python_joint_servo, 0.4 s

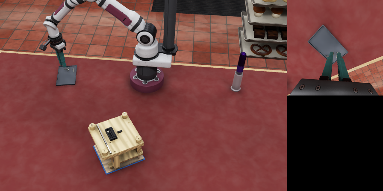R joints 93 46 90 -15 56 108, -24 -437 56, 1 6 -100, -59 -80 -5, 13. Camera 1340 169 1224, -71 -10 -70, -13 99 -1
arm.servo_j([1.626, 0.798, 1.572, -0.253, 0.973, 1.892])
arm.gripper.move(0.013)

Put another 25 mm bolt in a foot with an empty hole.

arm.servo_j([1.614, 0.867, 1.560, -0.301, 0.881, 2.025])
